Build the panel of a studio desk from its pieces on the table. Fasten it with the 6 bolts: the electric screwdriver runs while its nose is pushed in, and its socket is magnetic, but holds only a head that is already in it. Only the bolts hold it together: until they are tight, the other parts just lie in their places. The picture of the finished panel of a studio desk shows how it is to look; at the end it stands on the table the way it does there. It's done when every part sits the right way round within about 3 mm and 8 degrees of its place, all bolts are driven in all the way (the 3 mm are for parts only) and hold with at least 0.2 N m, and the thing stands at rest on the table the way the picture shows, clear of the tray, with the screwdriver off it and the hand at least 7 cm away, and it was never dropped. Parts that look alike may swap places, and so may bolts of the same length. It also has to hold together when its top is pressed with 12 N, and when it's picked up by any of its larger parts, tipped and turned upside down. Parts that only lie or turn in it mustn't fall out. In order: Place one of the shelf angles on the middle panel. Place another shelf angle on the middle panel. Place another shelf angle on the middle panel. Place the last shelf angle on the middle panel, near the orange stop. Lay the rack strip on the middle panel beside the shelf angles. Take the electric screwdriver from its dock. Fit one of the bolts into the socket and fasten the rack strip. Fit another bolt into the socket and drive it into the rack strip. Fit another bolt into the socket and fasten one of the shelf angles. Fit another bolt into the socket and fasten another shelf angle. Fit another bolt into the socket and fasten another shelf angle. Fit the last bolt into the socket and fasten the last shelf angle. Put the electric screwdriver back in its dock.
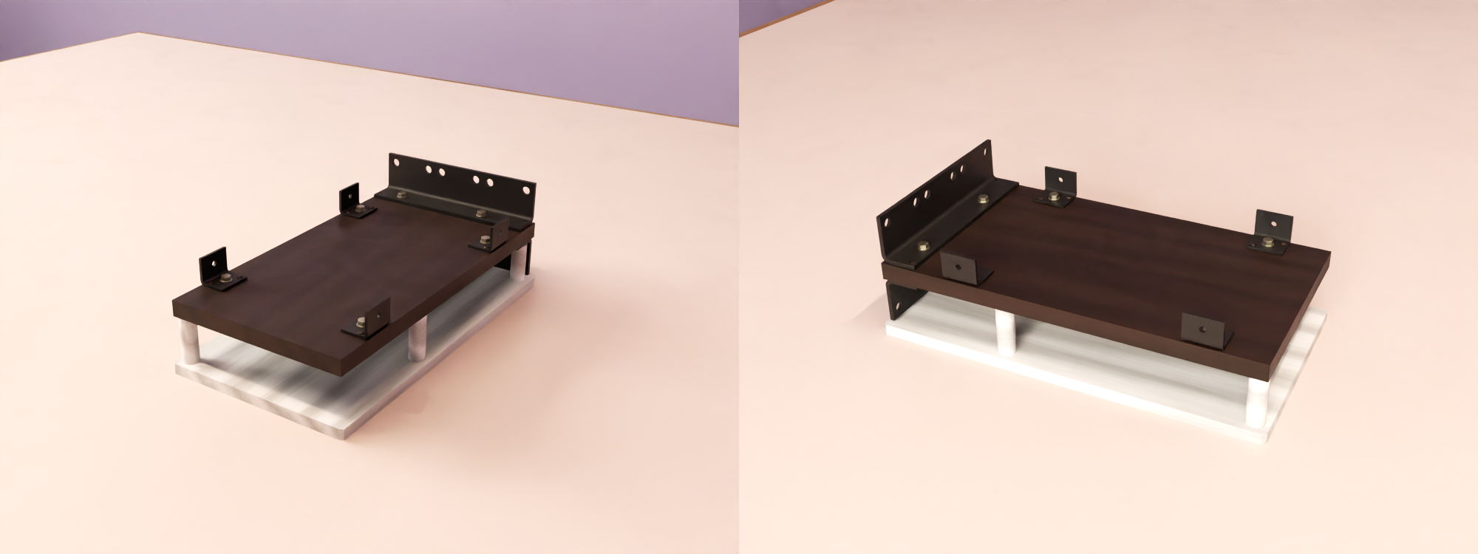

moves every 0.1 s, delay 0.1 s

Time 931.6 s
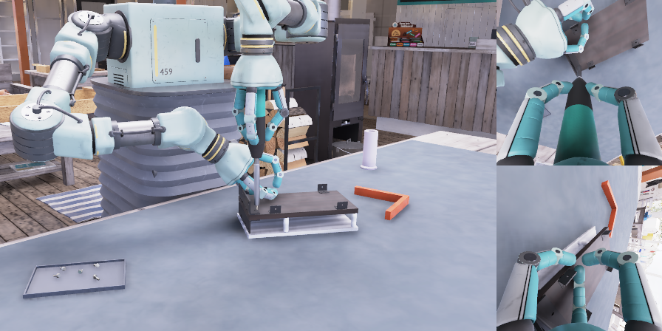C515 R516578506579560512554441440012t500486633i512507633m488507633e403540478 L504542478501600501596499526022t500518645i516490646m483490646e533489542

Lt501479488
Lt501479488
Lt501479488
Lt501479488
Lt501479488
Lt501479488
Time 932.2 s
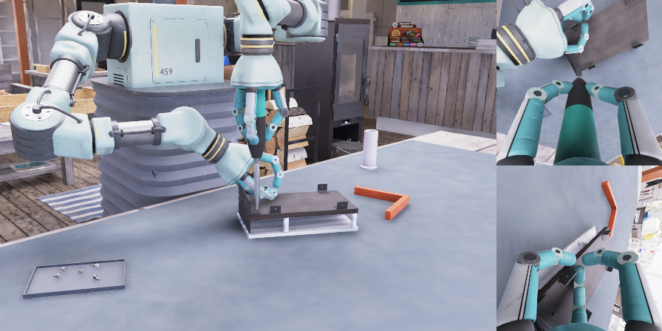C515 R516578506579560512554441440012t500486633i512507633m488507633e403540478 L504542478501600501596499526022t500518645i516490646m483490646e533489542

Lt501479488
Lt501479488
Lt501479488
Lt501479488
Lt501479488
Lt501479488
Lt501479488
Lt501479488
Lt501479488
Lt501479488
Lt501479488
Lt501479488
Lt501479488
Lt501479488
Lt501479488
Lt501479488
Lt501479488
Lt501479488
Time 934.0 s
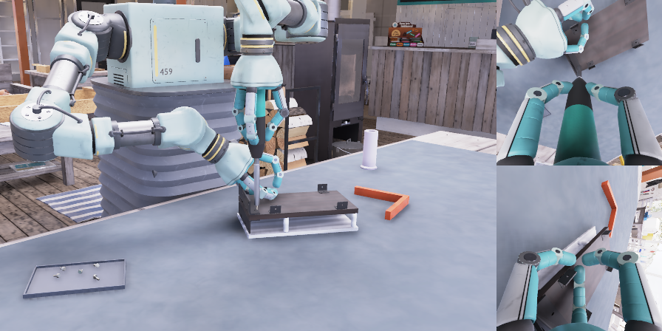C515 R516578506579560512554441440012t500486633i512507633m488507633e403540478 L504542478501600501596499526022t500518645i516490646m483490646e533489542

Lt501479488
Lt501479488
Lt501479488
Lt501479488
Lt501479488
Lt501479488
Lt501479488
Rm492496504 Lt501479488
Lt501479488
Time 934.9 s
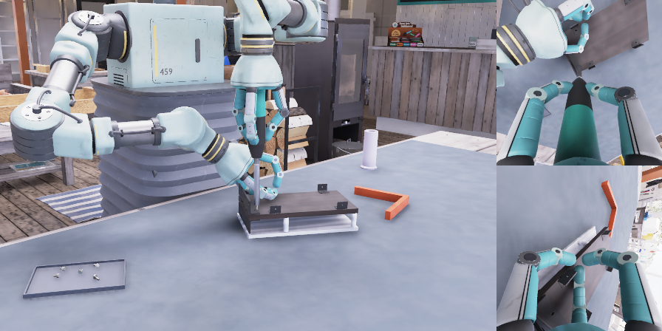C515 R516578506579560512554441440012t500486633i512507633m488507633e403540478 L504542478501600501596499526022t500518645i516491646m483490646e533489542

Lt501479488
Lt501479488
Rm491496503 Lt501479488
Lt501479488
Lt501479488
Lt501479488
Lt501479488
Lt501479488
Lt501479488
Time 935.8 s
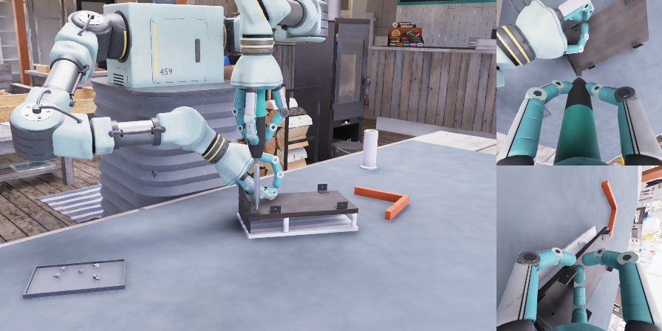C515 R516578506579560512554441440011t500486633i512507633m488507633e402540478 L504542478501600501596499526022t500518645i516491646m483490646e533489542

Lt501479488
Lt501479488
Lt501479488
Rm490496503 Lt501479488
Lt501479488
Lt501479488
Lt501479488
Lt501479488
Lt501479488
Lt501479488
Lt501479488
Lt501479488
Lt501479488
Lt501479488
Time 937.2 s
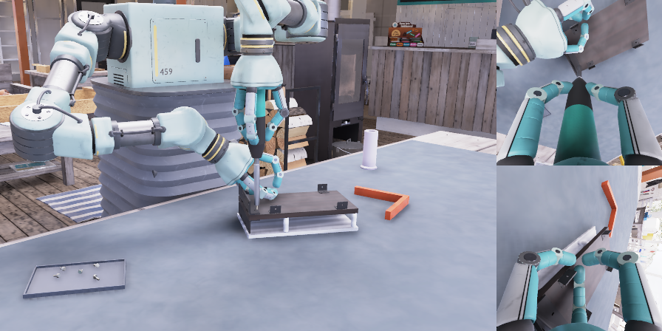C515 R516578506579560512554441440012t500486633i512507633m488507633e403540478 L504542478501600501596499526022t500518645i516491646m483490646e533489542

Lt501479488
Lt501479488
Lt501479488
Lt501479488
Lt501479488
Lt501479488
Lt501479488
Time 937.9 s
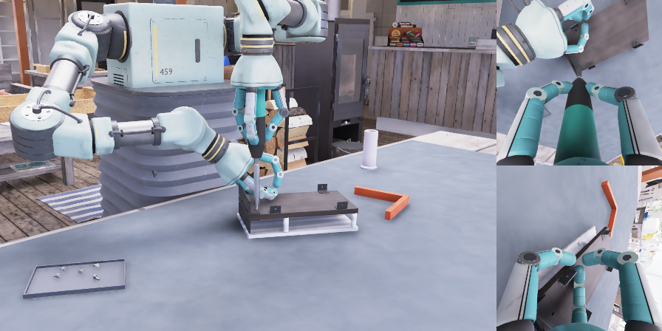C515 R516578506579560512554441440012t500486633i512507633m488507633e402540478 L504542478501600501597499526022t500518645i516491646m483490646e533489542

Lt501479488
Rm491497503 Lt501479488
Lt501479488
Lt501479488
Lt501479488
Lt501479488
Lt501479488
Lt501479488
Rm491496503 Lt501479488i469520475
Lt501479488
Lt501479488
Lt501479488
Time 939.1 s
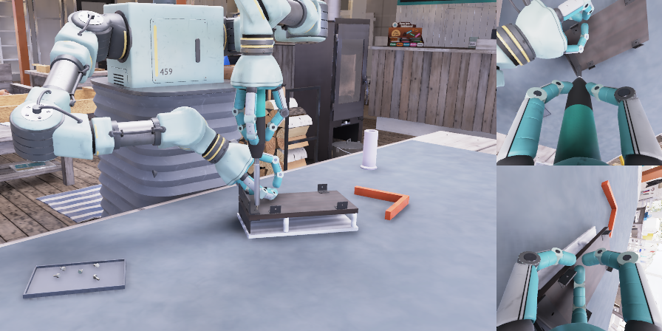C515 R516578506579560512554441440012t500486633i512507633m488507633e403540478 L504542478501600501596499526022t500519645i517491646m483490646e533489542

Lt501479488
Lt501479488
Lt501479488
Lt501479488
Lt501479488
Lt501479488
Lt501479488
Lt501479488
Lt501479488
Lt501479488
Lt501479488
Lt501479488
Lt501479488
Lt501479488i469519475
Lt501479488
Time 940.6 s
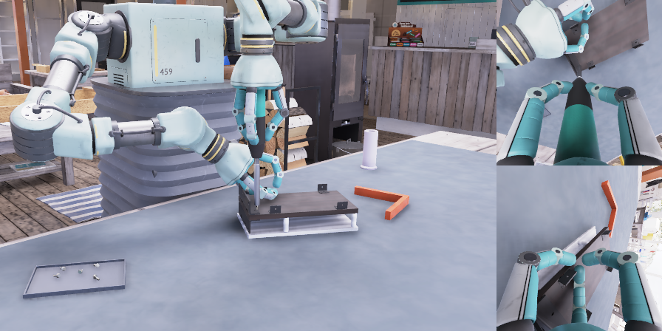C515 R516578506579560512554441440012t500486633i512507633m488507633e403540478 L504542478501600501596499526022t500519645i517491646m483490646e533489542

Lt501479488
Lt501479488
Lt501479488
Lt501479488
Lt501479488
Lt501479488
Lt501479488
Lt501479488
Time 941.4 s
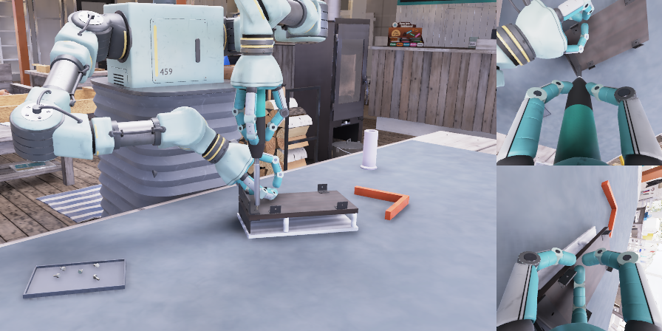C515 R516578506579560512554441440012t500486633i512507633m488507633e403540478 L504542478501600501596499526022t500519645i517491646m483490646e533489542

Lt501479488
Lt501479488
Lt501479488
Lt501479488
Lt501479488
Lt501479488
Lt501479488
Lt501479488
Lt501479488
Lt501479488
Lt501479488
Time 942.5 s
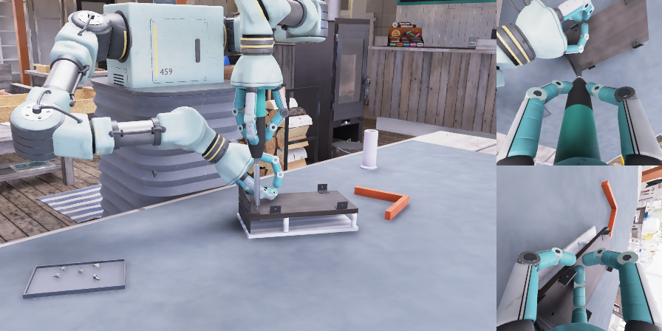C515 R516578506579560512554441440012t500486633i512507633m488507633e403540478 L504542478501600501597499526022t500519645i517491646m483490646e533489542

Lt501479488
L499497502t501479488
L498497502t501479488
L497497501t501479488
L497497501t501479488
L498497500t501479488m528517481
L499498501t501479488
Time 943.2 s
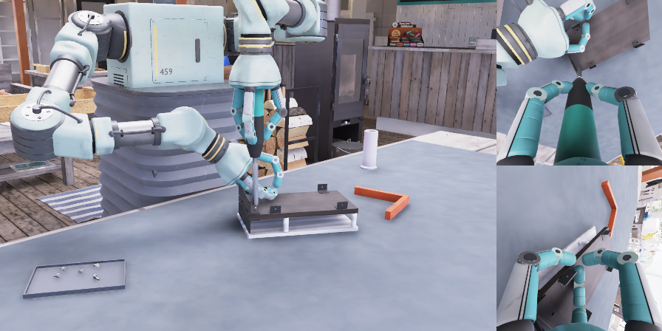C515 R516578506579560512554441440012t500486633i512507633m488507633e403540478 L503541478501600501597499526022t500519645i517491646m483490646e532488542

L499499501t501479488
L500500501t501479488
L500500501t501479488
L501500502t501479488
L501500502t501479488
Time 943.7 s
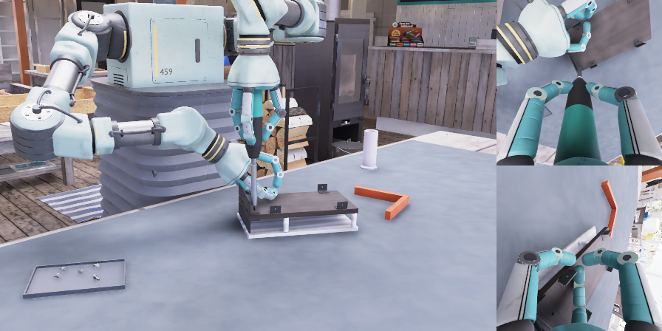C515 R516578506579560512554441440012t500486633i512507633m488507633e403540478 L503542478501600501596499526022t500519645i517491646m483490646e532489542

Lt501478488
Lt501478488
Lt501479488
Lt501479488
Lt501479488
Lt501478488
Lt501478488
Lt501479488
Rm491496504 L500499502t501486493i478513486m519511489
L502500503499500501500t500496499i494503498m505503498
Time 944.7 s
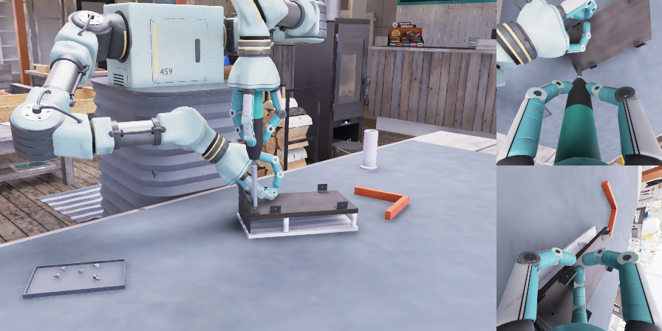C515 R516578506579560512554441440012t500486633i512507633m488507633e403540478 L503542478501600501596499526022t500519645i517491646m483490646e532489542

L503501504498500502500t500501500i501500500m499500500
Lt500501500i501499500m499499500
Rm491496503 L501498503
L500495502500500500500
L500492502500500499500
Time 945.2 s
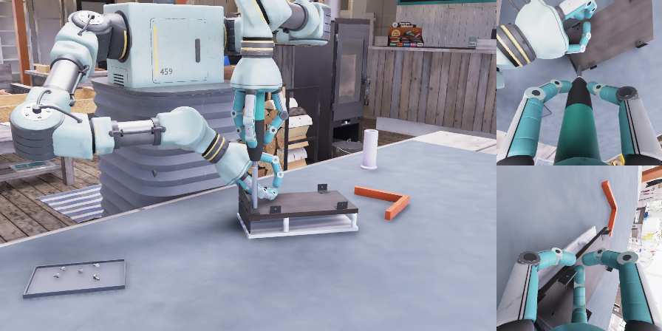C515 R516578506579560512554441440012t500486633i512507633m488507633e402540478 L504543479499600499597501526027t500521645i519489646m481489647e534490543

L500491501t500499499i499501499m501501499
L500491501501500499500m502501499
hold
Li496502498m504502498
hold
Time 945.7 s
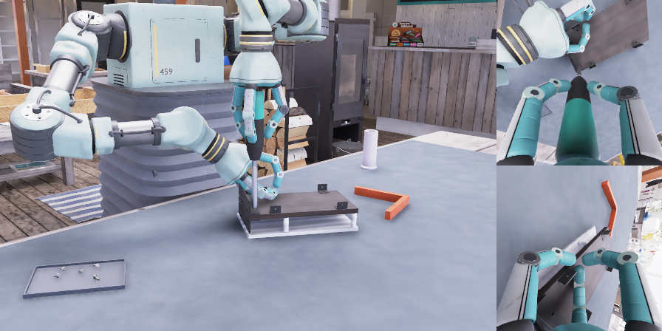C515 R516578506579560512554441440011t500486633i512507633m488507633e402540478 L504540479501600500596499526031t500522645i521489647m479488647e533488542

Lt500497499i492504496m509505496
Lt500488496i482510491m519511491
Lt500480491i472515483m528516483
Lt500479490i471516482m529516482
Lt500480489
Lt500480489i472515482
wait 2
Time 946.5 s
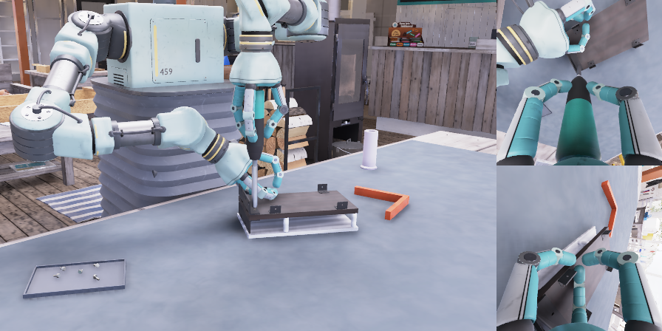C515 R516578506579560512554441440011t500486633i512507633m488507633e402540478 L504540479501600500596499526027t500521645i519490646m481489646e533488542

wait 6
L500498502
L500500502
L500501501
Rm490496503 L501502501
hold
L500500502
L500500502500501500500
Rm491496503
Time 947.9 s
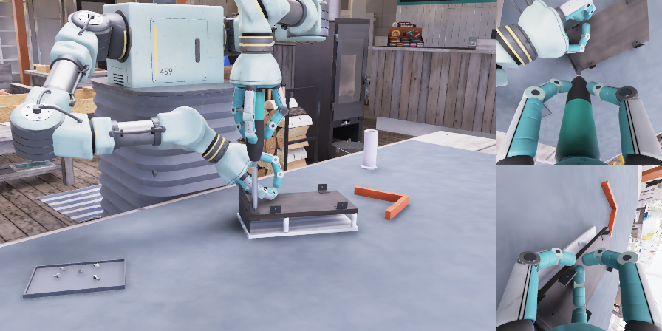C515 R516578506579560512554441440012t500486633i512507633m488507633e403540478 L504541479501600500596499526027t500521645i519490646m481489646e533488542

hold
L500501501
Li472515483
L500501502
hold
L501501502500501500500
hold
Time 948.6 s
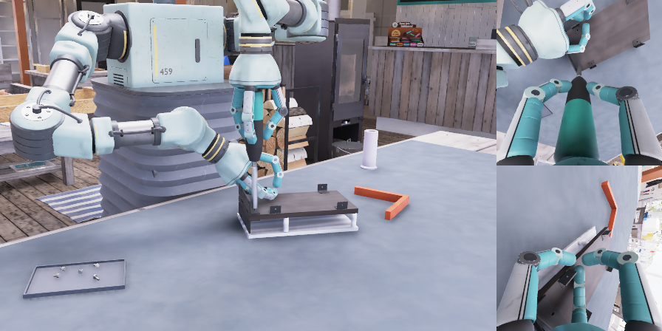C515 R516578506579560512554441440012t500486633i512507633m488507633e403540478 L503541479501600500597499525027t500521645i519490646m481489646e533488542

hold
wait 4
Rm492495503 L501501502500501500500
hold
hold
L500502501
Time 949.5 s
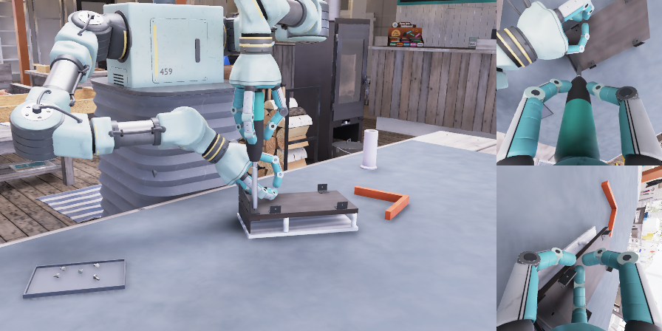C515 R516578506579560512554441440012t500486633i512507633m488507633e403540478 L504541479501600500597499524027t500521645i519490646m481489646e533488542

hold
L501502501
L501501501
hold
L501501501500501500500
L500502501m528515482
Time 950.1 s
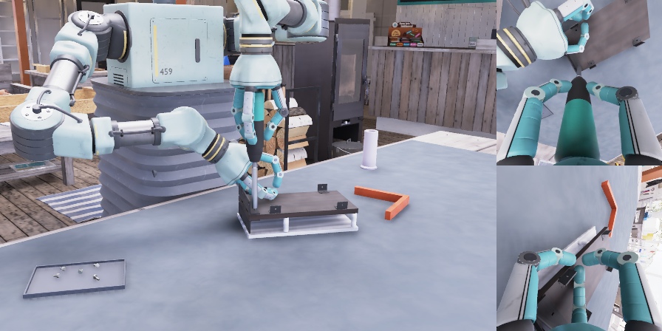C515 R516578506579560512554441440012t500486633i512507633m488507633e403540478 L504541479501600500597499523027t500521645i519490646m481489646e533489542

hold
hold
hold
hold
L501502502
